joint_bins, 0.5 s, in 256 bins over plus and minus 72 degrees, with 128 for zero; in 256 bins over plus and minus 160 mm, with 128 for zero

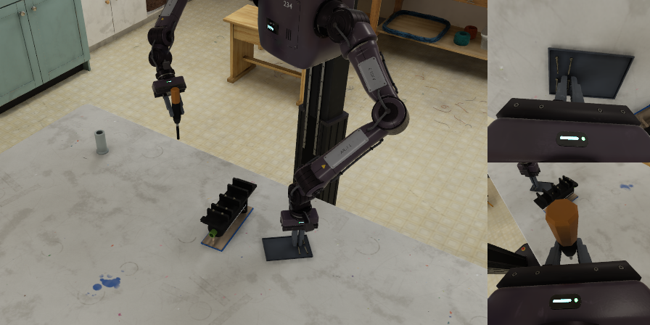R joints 44 81 -79 109 -28 23 39, 407 -220 239, 20 74 -65, 97 -26 0, 28. L joints 20 59 -62 84 -49 -25 -25, 343 357 16, 0 0 -100, 86 -52 0, 7. Torso joints 889. Base. Camera 1302 1258 1332, -50 -62 -61, -78 62 1

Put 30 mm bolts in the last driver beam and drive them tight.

128 128 128 128 128 128 128 1 128 128 128 128 128 128 128 8 128 128 128 128
